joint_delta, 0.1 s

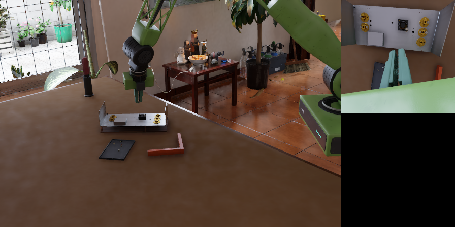R joints 5 40 113 -44 26 -73, 816 -134 131, 10 -31 -94, -95 -31 0, 5. Torso joints 632. Base. Camera 608 1386 725, 5 -92 -39, -100 -4 -4

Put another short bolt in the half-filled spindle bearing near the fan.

R548504502676476308495
